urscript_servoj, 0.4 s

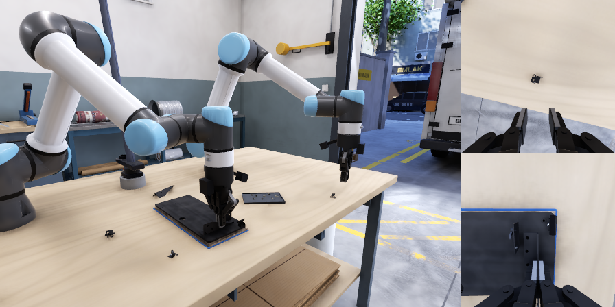R joints 29 32 94 127 90 120, 561 14 53, 2 1 -100, 100 -2 2, 0. L joints -22 24 99 123 90 -6, 666 517 97, 0 1 -100, -26 96 1, 30. Camera 1067 -408 379, -72 66 -22, 67 74 0
servoj([0.5108, 0.5648, 1.6365, 2.2224, 1.5720, 2.1029]) # right
rq_move(255) # right
servoj([-0.3765, 0.4156, 1.7351, 2.1506, 1.5749, -0.1093]) # left
rq_move(165) # left

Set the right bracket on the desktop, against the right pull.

servoj([0.5109, 0.5688, 1.6388, 2.2290, 1.5723, 2.1029]) # right
